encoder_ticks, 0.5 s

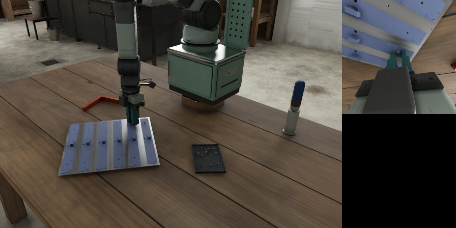R joints 5 53 1 127 -47 1 44, 353 -60 23, 0 0 -100, -4 -100 0, 18. Camera 975 748 609, -63 -61 -48, -70 72 0
2110,2651,2056,3488,1514,2057,2553,18

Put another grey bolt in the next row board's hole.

2174,2606,2210,3483,1562,2230,2533,20
